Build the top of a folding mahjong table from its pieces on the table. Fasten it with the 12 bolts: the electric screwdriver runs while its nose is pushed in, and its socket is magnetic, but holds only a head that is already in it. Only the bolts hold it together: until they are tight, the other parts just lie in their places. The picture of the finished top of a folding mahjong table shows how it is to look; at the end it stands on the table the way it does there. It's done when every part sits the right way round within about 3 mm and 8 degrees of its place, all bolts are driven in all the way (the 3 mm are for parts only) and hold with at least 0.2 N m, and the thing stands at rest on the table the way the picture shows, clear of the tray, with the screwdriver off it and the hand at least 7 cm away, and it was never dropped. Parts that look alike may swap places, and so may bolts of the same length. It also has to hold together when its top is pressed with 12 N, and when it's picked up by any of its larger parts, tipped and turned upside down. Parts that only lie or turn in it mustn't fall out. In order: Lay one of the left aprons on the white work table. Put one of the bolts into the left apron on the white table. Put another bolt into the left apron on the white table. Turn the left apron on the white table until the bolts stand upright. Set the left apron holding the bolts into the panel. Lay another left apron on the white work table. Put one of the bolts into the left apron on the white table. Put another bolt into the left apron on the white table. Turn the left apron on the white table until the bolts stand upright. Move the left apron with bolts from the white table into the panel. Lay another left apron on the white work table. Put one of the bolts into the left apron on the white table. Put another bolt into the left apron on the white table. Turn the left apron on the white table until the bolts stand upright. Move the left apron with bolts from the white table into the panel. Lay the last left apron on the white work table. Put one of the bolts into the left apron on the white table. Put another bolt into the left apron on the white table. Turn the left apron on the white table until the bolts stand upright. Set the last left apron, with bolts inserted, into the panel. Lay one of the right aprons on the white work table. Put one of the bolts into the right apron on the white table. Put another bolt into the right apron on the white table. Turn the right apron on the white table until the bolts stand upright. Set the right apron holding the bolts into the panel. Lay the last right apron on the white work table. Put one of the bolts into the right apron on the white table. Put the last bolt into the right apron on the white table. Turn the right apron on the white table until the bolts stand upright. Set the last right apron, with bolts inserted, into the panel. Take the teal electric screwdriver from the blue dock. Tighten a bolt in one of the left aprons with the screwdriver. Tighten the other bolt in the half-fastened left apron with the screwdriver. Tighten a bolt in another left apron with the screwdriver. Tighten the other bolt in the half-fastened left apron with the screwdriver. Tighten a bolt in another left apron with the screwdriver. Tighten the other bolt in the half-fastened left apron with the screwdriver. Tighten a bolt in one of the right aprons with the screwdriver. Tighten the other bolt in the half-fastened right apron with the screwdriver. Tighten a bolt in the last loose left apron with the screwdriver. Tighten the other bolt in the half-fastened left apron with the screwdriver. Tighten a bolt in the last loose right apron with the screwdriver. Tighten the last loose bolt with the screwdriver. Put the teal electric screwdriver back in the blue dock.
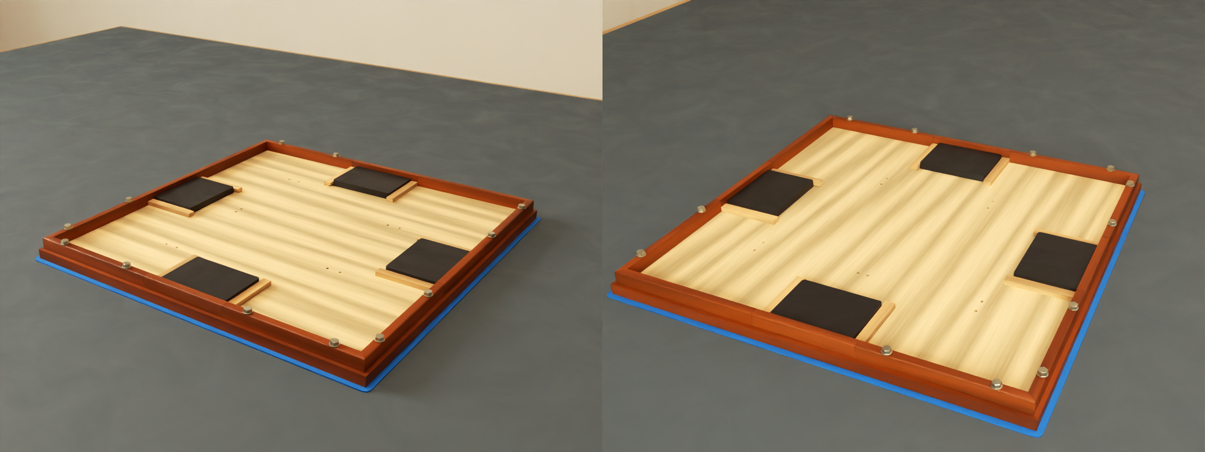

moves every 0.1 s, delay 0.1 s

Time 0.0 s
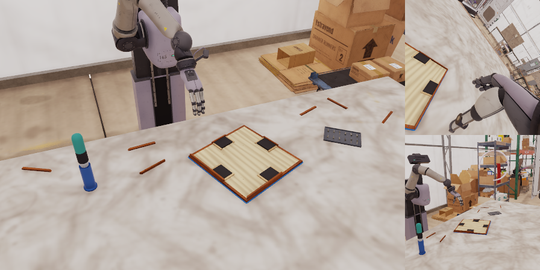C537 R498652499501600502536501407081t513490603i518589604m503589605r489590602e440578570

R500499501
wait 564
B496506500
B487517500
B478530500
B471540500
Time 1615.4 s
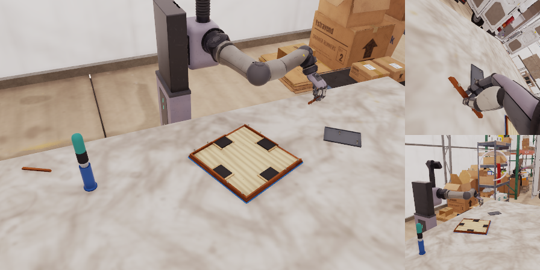C537 R626699588499600501566501425002t513533605i520548606m506547605r491536548e554653554

B492500500
B493500500
B494500500
B496500500
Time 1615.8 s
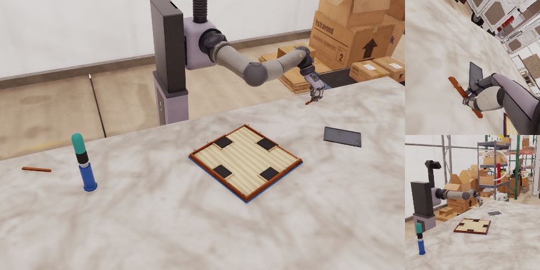C537 R623699586500600501566501425002t513533605i520548606m506547605r491536548e550653553

B497500500
hold
hold
B499500500
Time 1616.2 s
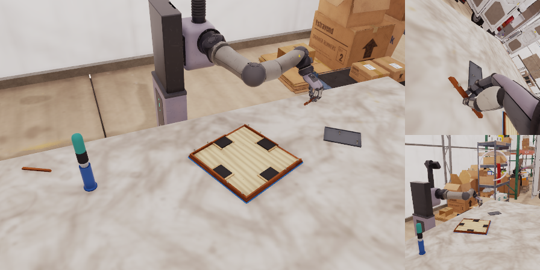C537 R622699586499600501566501425002t513533605i520548606m506547605r491536548e550653552

B498500500
B496500500
B495499500
B494499500
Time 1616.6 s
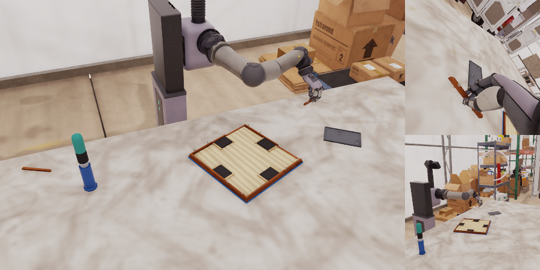C537 R621700586499600501566501425002t513533605i520548606m506547605r491536548e548653552

B493500500
B492500500
B491500500
B491500500
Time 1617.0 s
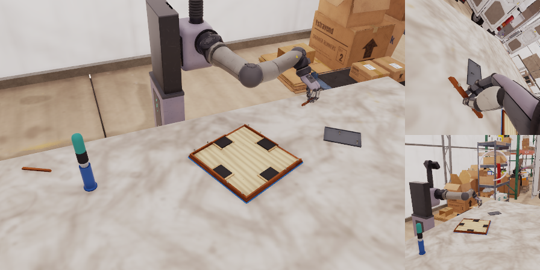C537 R618699585499600501566501425002t513533605i520548606m506547605r491536548e545653551

B490500500
B489500500
B489500500
B489500500
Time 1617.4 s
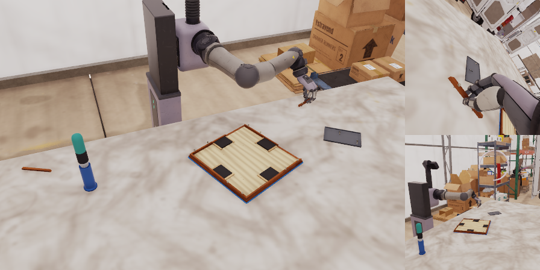C537 R614699583499600501566501425002t513533605i520548606m506547605r491536548e541653549

B489500500
B490500500
B490500500
B490500500
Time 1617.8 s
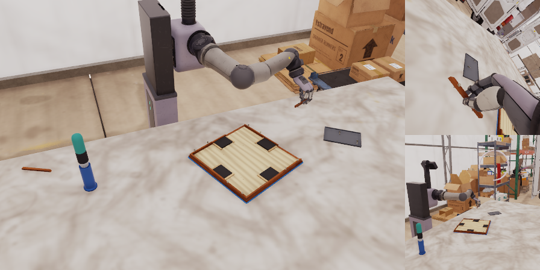C537 R610699581500600501566501425002t513533605i520548606m506547605r491536548e537653547

B491500500
B492500500
B493500500
B494500500
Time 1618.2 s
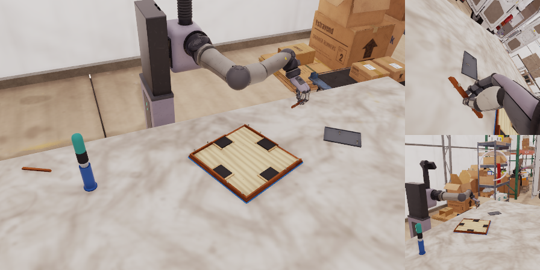C537 R607699580500600501566501425002t513533605i520548606m506547605r491536548e535653546

B495500500
B496500500
hold
hold
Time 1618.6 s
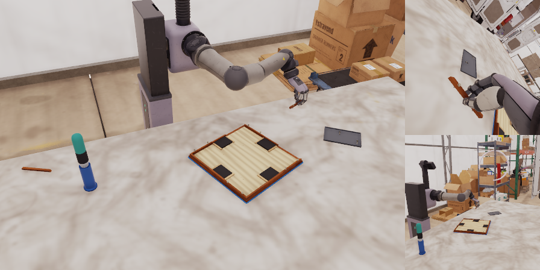C537 R605699579500600501566501425002t513533605i520548606m506547605r491536548e532653545

B499500500
hold
B497500500
B496500500
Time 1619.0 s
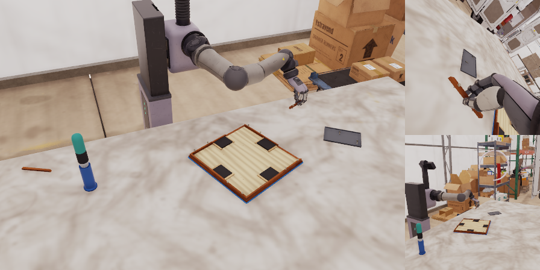C537 R604699579499600501566501425002t513533605i520548606m506547605r491536548e532653545

B494500500
B493500500
B492500500
B492500500
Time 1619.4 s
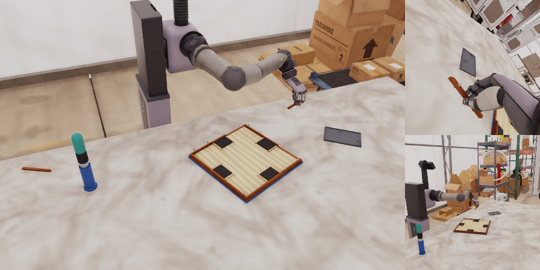C537 R603699578499600501566501425002t513533605i520548606m506547605r491536548e530653544

B491500500
B490500500
Rt500508497 B489500500
B489500499
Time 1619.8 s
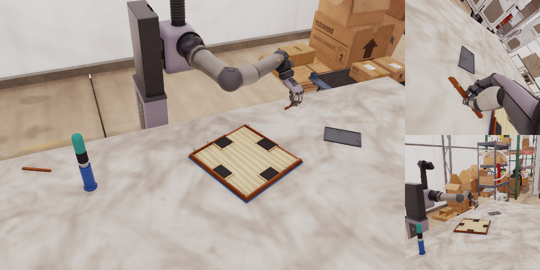C537 R598699577499600501566501425002t513533605i520548606m506547605r491536548e525653543

B489500500
B489500500
B490500500
B490500500
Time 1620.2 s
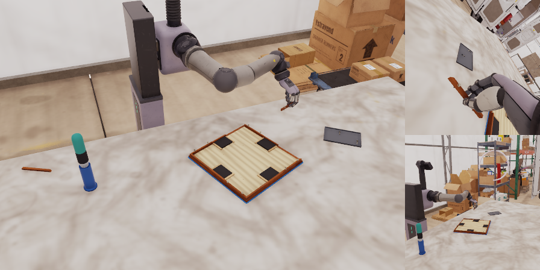C537 R595699575499600501566501425002t512533605i520548606m506547605r491536548e522653541

B490500500
B491500500
B492500500
B492500500
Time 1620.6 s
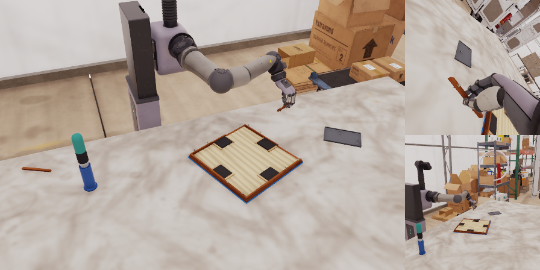C537 R590699573500600501566501425002t512533605i520548606m506547605r491536548e518653540

B493500500
B495500500
B496500500
hold
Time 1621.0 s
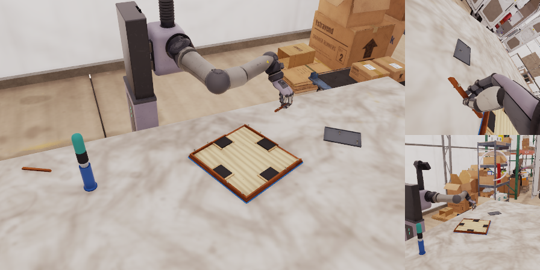C537 R588699572500600501566501425002t512533605i520548606m506547605r491536548e516653539

B498500500
hold
Rt501508498
B498500500
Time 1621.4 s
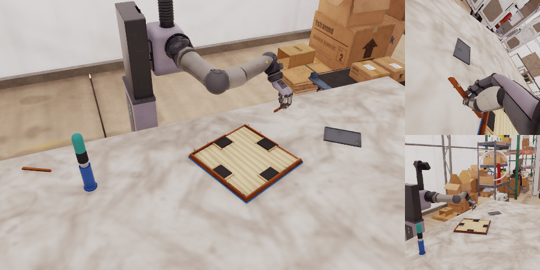C537 R587699572499600501566501425002t512533605i520548606m506547605r491536548e515653538

B496500500
Rt501509497 B495500500
B494499500
B492499500
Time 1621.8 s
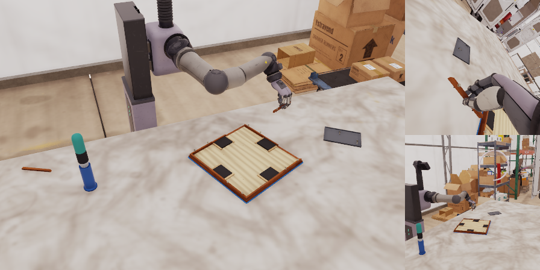C537 R586699572499600501566501425002t513533605i520548606m506547605r491536548e514653538

B491500500
B491500500
B491500500
B490500500
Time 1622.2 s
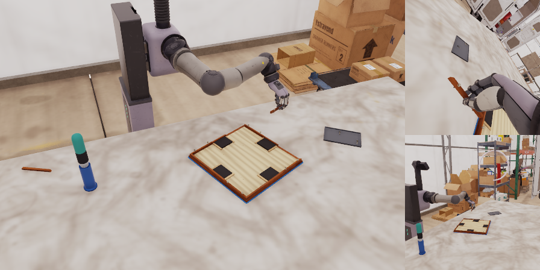C537 R582699570500600501566501425002t513533605i520548606m506547605r491536548e510653536

B489500500
B489500500
B489500500
B489500500
